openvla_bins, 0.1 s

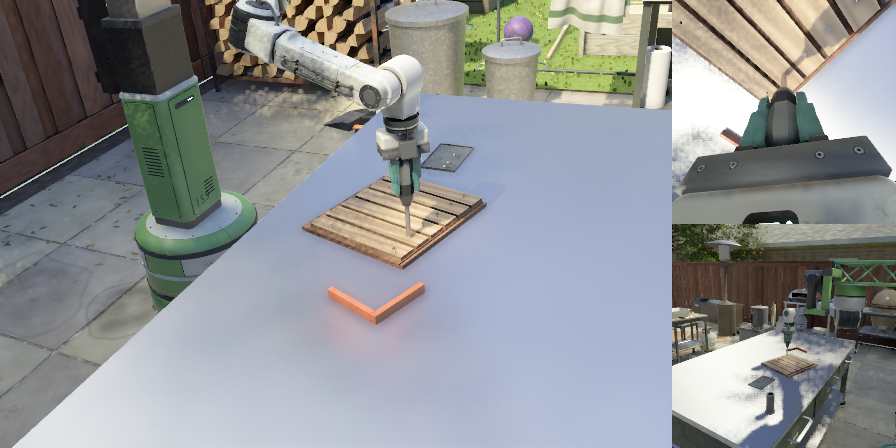R 141 -79 1424, 11 86 50, 97 -19 12, 31. Base. Camera 1559, -10 -86 -50

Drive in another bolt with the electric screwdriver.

128 128 128 128 128 128 1 128 128 128
